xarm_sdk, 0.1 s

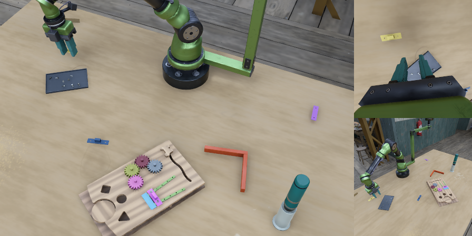R 138 -402 69, -4 12 -99, -8 99 12, 32. Camera 936 397 993, -57 -26 -78, -42 91 0
arm.set_servo_cartesian([138.0, -401.9, 68.7, 173.1, -1.5, -175.0])
arm.set_gripper_position(291)

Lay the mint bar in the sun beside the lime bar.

arm.set_servo_cartesian([113.4, -434.2, 56.8, 177.5, -0.4, -176.6])
